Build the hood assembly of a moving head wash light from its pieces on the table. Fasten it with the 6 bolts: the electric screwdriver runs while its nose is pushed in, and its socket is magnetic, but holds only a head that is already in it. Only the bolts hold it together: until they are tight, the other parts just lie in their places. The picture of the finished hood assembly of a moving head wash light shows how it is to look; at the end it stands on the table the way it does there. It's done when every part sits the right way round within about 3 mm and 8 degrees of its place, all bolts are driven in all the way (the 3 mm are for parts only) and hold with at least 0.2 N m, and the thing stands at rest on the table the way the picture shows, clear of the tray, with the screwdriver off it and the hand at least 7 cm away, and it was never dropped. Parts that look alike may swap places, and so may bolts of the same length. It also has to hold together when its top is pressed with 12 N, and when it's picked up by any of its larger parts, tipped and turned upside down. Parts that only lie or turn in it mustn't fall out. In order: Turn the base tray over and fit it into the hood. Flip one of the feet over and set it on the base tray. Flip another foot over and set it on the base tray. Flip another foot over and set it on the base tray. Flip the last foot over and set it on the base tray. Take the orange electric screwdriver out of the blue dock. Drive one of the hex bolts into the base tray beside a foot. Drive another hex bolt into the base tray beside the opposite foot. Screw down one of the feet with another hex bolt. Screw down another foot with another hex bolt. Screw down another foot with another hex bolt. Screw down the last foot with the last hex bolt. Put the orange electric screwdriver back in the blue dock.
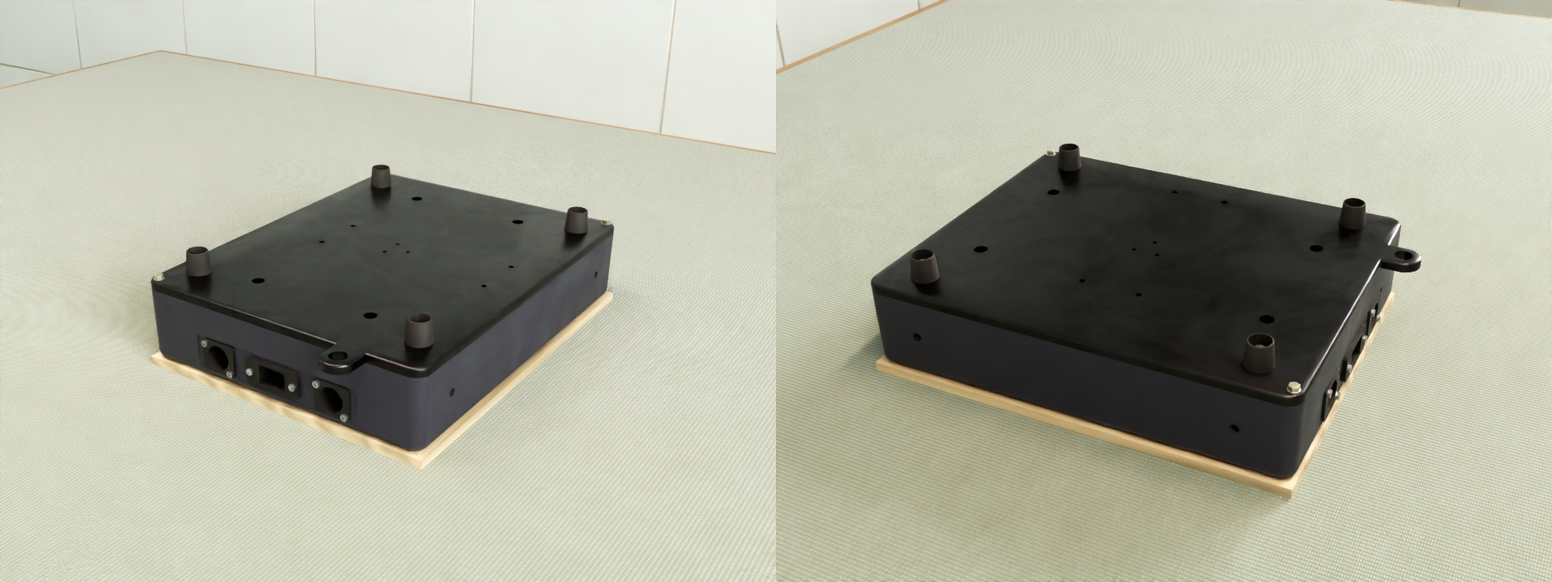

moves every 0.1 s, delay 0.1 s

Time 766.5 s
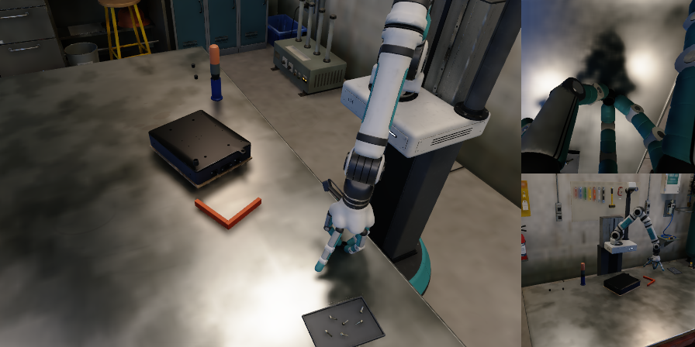C539 R556685408499600500590500457012t500487646i607466635m509512646r491512646l396467637e579537461

hold
hold
Ri500500499l501500500
R501496501i502500499l501501501
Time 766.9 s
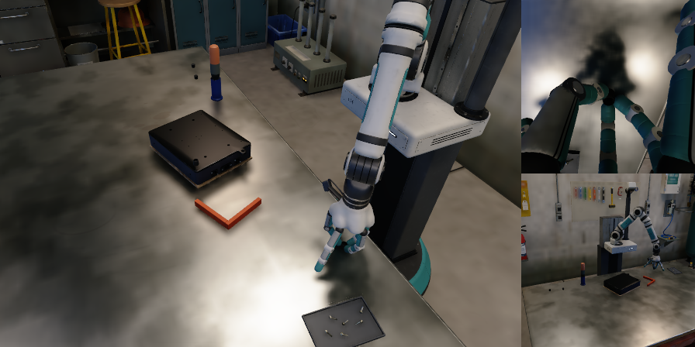C539 R556685408499600500590500457012t500487646i603466638m509512646r491512646l396466637e579537461

R500492502i500500499m498497498l503501502
R497486507t500503499i497501502l503501502
R491480516l502501501
R484479525500499500500i496501503l502501501
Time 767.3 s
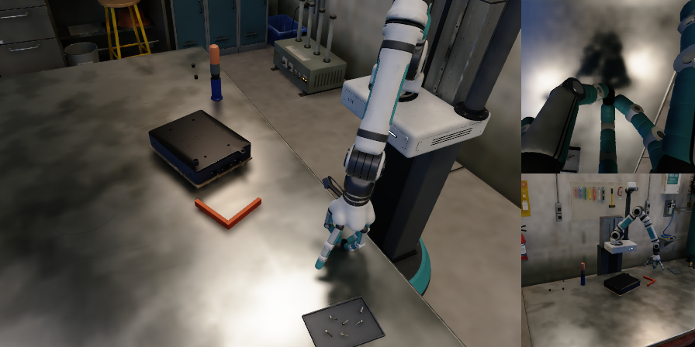C539 R555681410499600500590500457011t500487646i601467638m508512646r491511646l399467639e580534466

R478482532500498500500l502501501
R475486537500498500500l503501502
R473489540500498500500
R472491541501497500500i501500499
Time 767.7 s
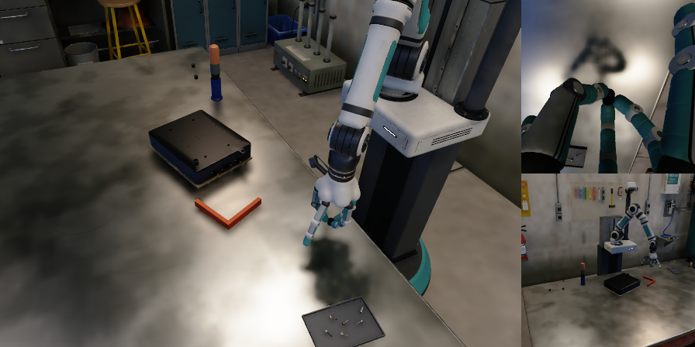C539 R545674423500600499591500459011t500487646i598468641m508512646r491511646l402468640e578529477

R471491541i501500499
R470492542500498501500
R471493542500498501500i499500500
R472493541501497500500
